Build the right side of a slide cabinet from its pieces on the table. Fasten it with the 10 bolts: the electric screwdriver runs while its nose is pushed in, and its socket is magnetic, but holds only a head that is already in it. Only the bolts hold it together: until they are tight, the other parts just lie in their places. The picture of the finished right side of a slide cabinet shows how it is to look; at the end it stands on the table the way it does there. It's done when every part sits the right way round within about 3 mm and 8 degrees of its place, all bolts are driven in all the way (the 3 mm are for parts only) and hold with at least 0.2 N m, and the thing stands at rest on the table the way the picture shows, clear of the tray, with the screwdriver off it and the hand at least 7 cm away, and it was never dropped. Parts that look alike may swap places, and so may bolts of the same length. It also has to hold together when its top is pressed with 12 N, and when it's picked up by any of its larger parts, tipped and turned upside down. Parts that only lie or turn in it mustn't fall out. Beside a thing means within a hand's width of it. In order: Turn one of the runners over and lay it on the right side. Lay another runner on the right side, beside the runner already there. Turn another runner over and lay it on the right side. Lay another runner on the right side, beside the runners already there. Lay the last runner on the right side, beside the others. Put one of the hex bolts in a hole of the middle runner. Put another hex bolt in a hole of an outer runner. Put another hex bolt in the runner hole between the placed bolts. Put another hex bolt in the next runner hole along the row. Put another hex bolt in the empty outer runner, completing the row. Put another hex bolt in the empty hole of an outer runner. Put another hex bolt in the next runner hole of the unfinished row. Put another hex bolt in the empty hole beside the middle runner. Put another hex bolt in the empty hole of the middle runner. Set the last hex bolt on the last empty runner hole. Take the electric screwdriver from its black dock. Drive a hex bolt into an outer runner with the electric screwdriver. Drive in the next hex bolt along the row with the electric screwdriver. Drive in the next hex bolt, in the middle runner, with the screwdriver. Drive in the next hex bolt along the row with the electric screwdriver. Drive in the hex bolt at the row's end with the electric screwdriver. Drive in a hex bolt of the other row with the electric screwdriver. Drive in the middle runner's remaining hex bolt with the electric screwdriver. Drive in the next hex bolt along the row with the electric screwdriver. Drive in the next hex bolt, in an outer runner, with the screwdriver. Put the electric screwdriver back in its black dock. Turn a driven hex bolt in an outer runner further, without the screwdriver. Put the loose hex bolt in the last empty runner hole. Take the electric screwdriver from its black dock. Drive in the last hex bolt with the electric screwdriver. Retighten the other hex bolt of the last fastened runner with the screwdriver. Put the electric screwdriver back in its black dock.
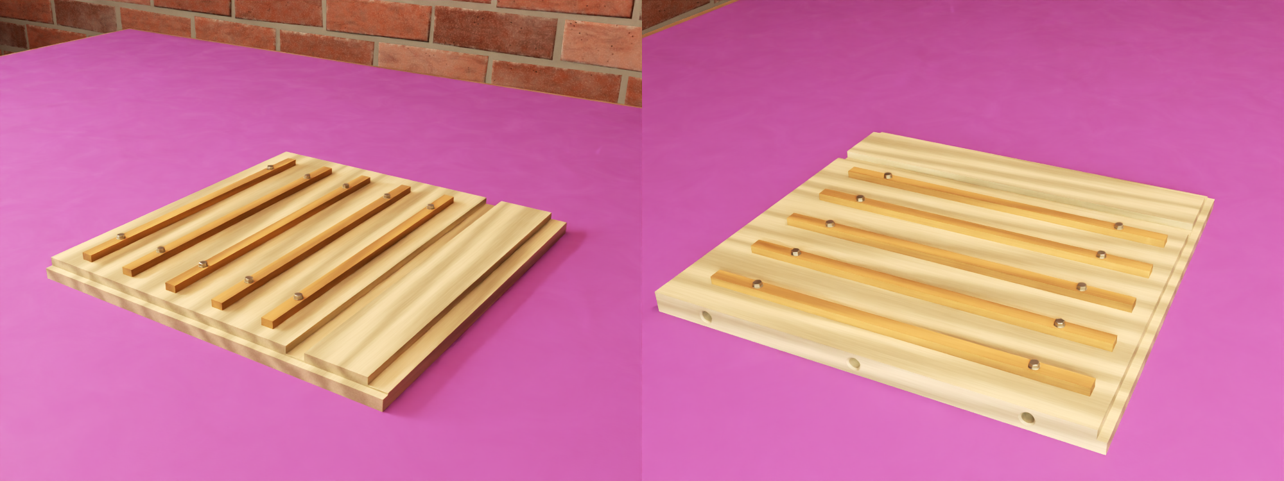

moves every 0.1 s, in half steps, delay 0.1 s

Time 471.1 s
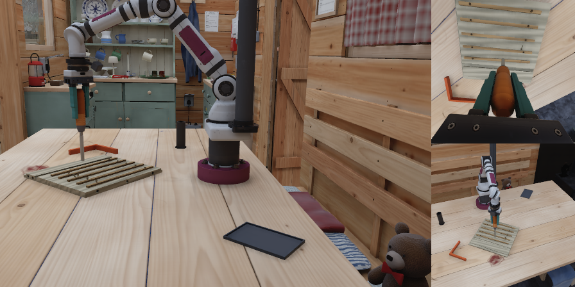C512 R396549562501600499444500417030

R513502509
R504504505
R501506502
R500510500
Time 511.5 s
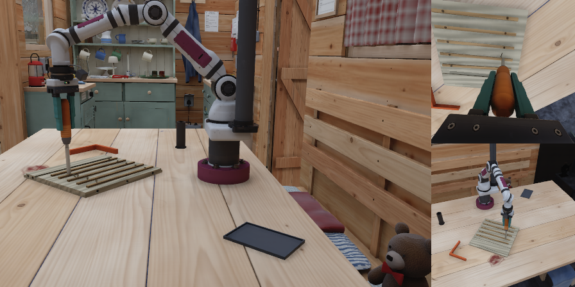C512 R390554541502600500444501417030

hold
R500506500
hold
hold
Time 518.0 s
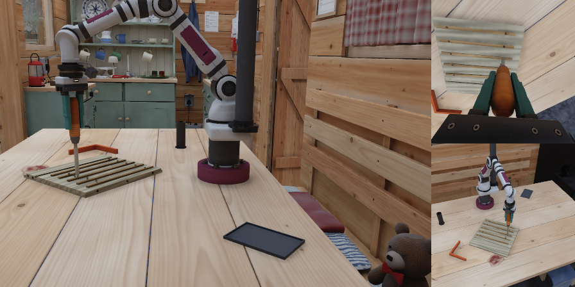C512 R399552535502600500444501417030

hold
R500506500
R500508500
R500508500
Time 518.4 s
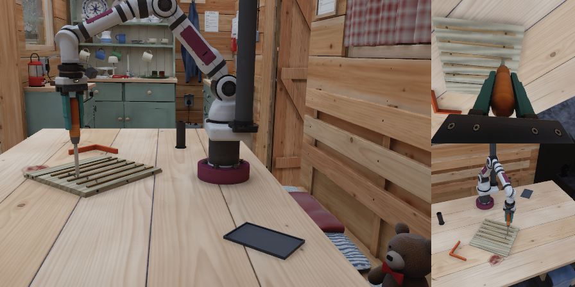C512 R399553535502600500444501417030

R500508500
R500508500
hold
R500504500
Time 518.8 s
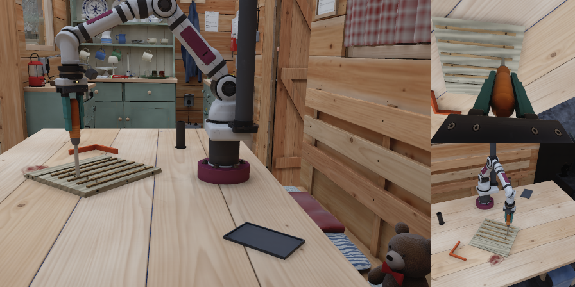C512 R399553535502600500444501417030

R500500500
R500498500
R499498498
hold
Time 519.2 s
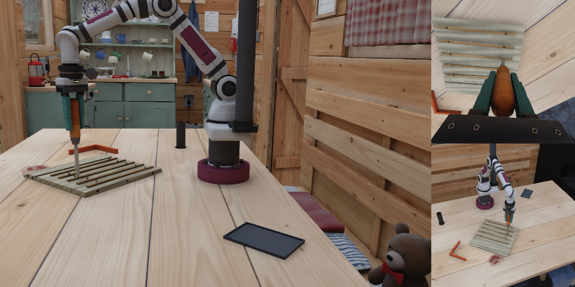C512 R399553535502600500444501417030

hold
hold
hold
hold
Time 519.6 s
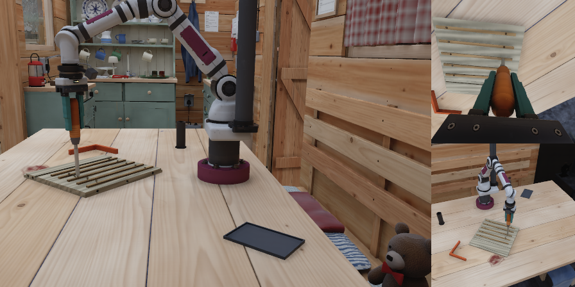C512 R399553535502600500444501417030

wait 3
R500500500
R500502500
R500504500
R500506500
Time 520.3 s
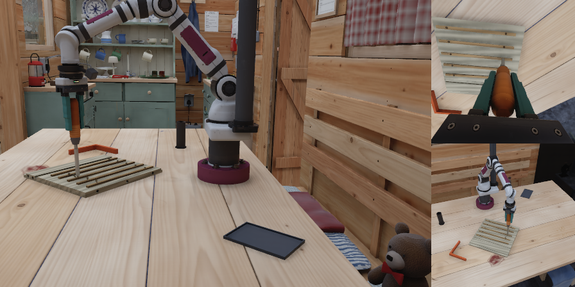C512 R399553535502600500444501417030

R500508500
hold
R500506500
R500506500
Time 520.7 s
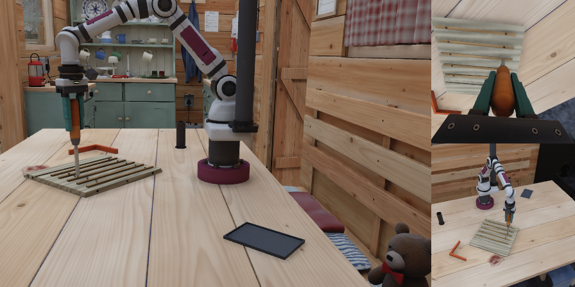C512 R399553535502600500444501417030

R500508500
hold
hold
hold
